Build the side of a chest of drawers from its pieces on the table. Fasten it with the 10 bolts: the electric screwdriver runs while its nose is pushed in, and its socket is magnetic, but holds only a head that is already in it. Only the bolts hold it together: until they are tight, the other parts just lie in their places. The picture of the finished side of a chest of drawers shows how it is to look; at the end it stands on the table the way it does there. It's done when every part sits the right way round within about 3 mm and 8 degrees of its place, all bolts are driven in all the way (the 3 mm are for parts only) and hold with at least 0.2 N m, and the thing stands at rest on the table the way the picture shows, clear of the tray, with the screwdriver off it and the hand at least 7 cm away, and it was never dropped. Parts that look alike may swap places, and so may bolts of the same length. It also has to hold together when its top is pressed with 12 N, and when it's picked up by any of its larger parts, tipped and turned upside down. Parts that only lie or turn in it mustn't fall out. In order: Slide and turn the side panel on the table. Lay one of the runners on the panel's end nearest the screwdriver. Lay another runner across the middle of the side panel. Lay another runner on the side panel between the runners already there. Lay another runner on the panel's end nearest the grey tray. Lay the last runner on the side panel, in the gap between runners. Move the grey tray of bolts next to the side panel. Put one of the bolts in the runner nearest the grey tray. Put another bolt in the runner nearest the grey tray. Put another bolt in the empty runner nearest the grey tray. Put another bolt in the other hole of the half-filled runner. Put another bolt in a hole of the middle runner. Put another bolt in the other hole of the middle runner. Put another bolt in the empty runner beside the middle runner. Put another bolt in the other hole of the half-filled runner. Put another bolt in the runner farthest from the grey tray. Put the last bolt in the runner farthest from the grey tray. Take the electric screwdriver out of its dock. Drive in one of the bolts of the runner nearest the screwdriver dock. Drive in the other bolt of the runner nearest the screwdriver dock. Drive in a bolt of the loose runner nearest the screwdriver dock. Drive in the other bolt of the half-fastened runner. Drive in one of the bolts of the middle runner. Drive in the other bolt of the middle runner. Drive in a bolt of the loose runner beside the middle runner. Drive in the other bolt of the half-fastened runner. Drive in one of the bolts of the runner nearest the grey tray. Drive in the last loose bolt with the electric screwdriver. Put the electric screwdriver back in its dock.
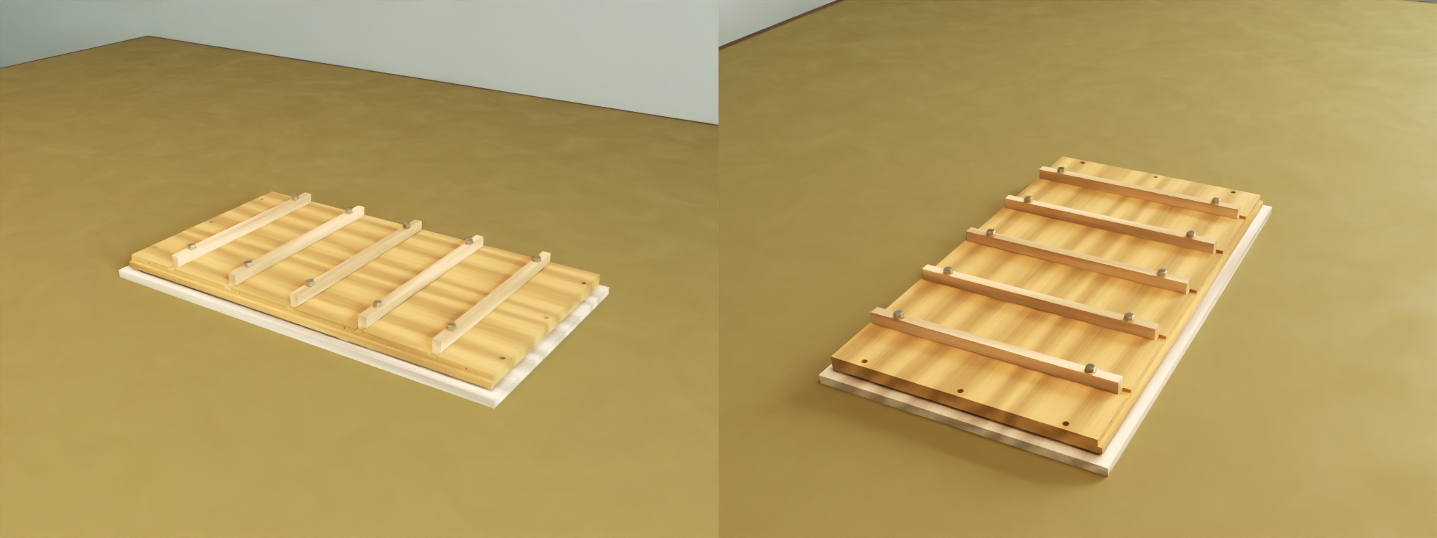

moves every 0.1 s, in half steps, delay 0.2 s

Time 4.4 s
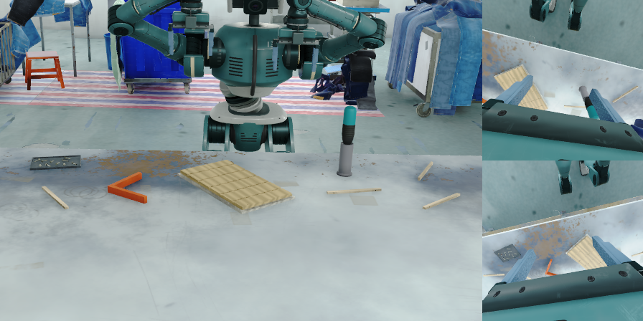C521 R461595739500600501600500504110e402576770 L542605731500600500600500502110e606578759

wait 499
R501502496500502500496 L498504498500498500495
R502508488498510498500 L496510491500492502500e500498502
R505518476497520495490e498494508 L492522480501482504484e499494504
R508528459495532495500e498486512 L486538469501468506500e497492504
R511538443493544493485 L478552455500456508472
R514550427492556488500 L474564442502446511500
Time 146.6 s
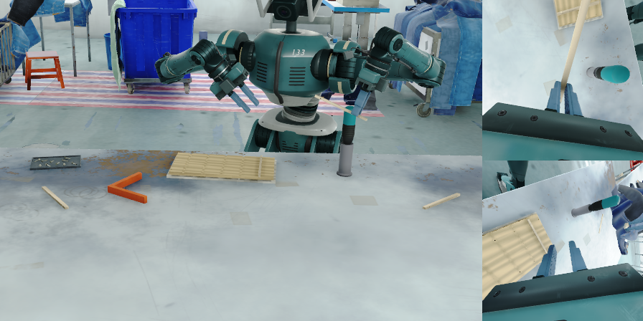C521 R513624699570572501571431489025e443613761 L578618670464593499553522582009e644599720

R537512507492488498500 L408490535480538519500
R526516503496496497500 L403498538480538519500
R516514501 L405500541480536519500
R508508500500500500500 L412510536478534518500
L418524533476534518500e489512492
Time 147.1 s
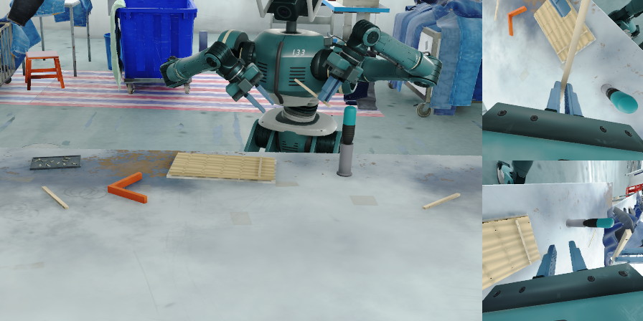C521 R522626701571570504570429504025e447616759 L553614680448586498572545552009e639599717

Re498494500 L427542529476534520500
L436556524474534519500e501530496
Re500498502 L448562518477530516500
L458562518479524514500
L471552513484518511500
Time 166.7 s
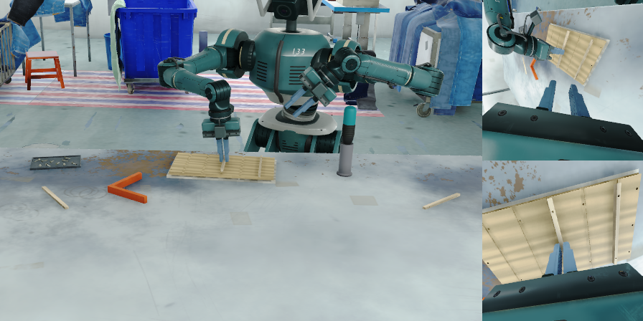C521 R490668697511599501599489493005e444616761 L537626690429571497571571502026e643607718

R500506500
R500504500
R500504500
R498504500
R496504499
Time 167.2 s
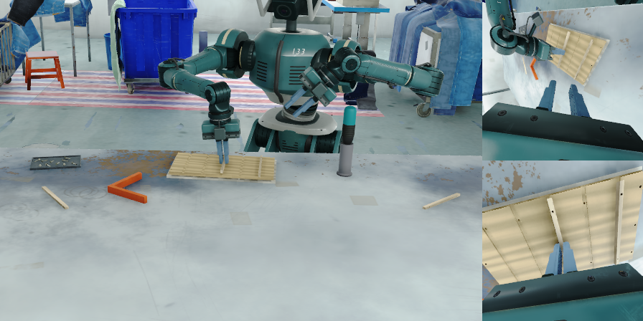C521 R490669697511599501599489493005e444617761 L537626690429571497571571502026e643607718

R496504499
R498506500
R498506502
R498506502500500502500
R498506502501500504500
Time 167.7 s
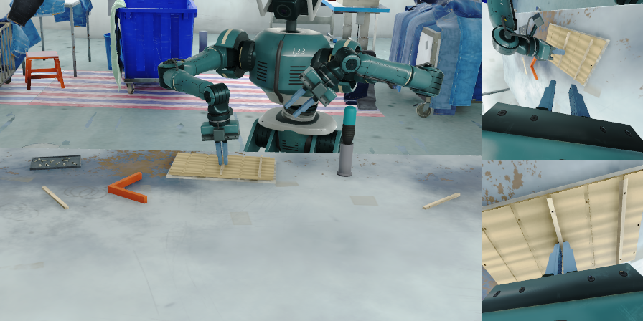C521 R489670697511599501599489493005e444618762 L537626690429571497571571502026e643607718

R498504500500500508500
R498504500500500510500
R498504500500500510500
R498504500502500509500
R498504500502500509500
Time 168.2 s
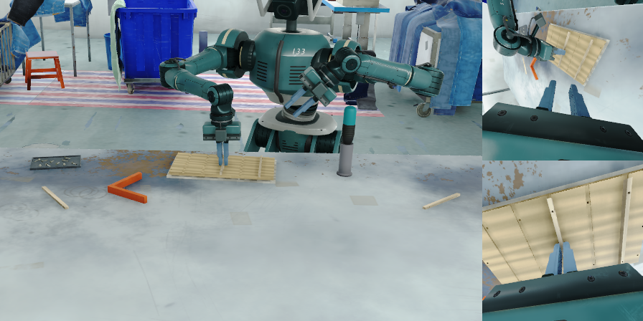C521 R489671697505600501600496493005e445616760 L537626690429571497571571502026e643607718

R500504500501500506500
hold
R502504500
hold
hold
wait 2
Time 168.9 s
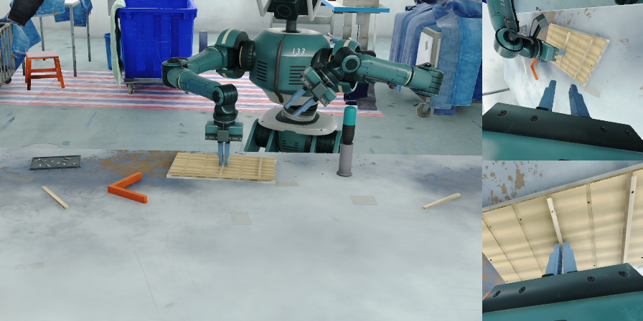C521 R489671697500600501600500493005e447616759 L537626690429571497571571502026e643607718

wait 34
R502504500500500500515
R502504500500500500511
hold
hold
hold
hold
hold
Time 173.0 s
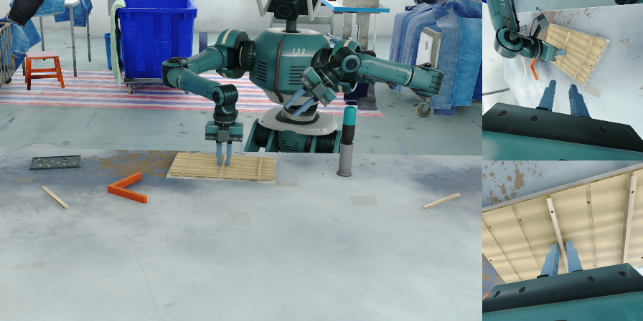C521 R490671697500600501600500493016e447616759 L537626690429571497571571502026e643607718

hold
hold
hold
hold
hold
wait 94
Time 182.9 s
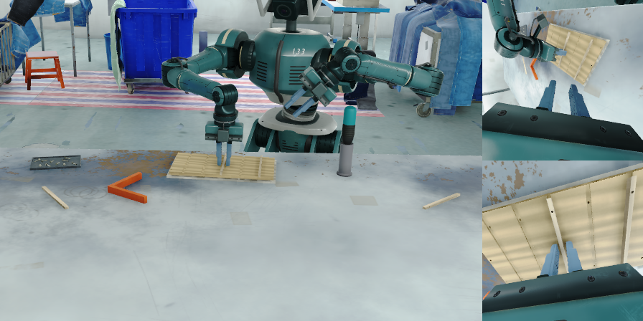C521 R490671697500600501600500493016e447616759 L537626690429571497571571502026e643607718

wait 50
R500502500 L502500498502498500500
R500500500 L507498497506494499500
R500494500 L513496494513486498500
R500486500 L524494492523476496500
R502476500 L535492488532466494500
R502470500 L543490486538456493500
R502462500 L547490487544450492500
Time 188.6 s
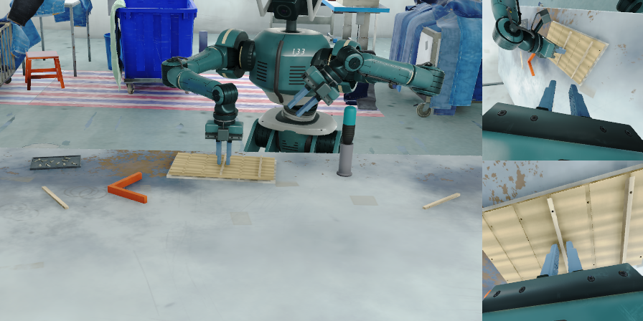C521 R490668697500600501600500493016e447614759 L542625688432573497570566527026e645606720

R500450500 L548490485544448492500
R500444500 L548488485544448492500
R500446500 L548486483544446492500
R500456500 L550488483542444492500
R498472500 L550488485540444491500e512486512
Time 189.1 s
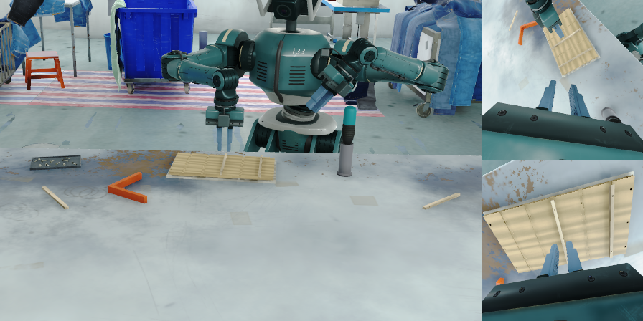C521 R490656697500600501600500493016e447608759 L554622685438578497550542576026e648604723

R498486500 L548488485538444493500
L548490483538442493500
L550490483536442491505
L550488483536442491500
L550488483536442493500
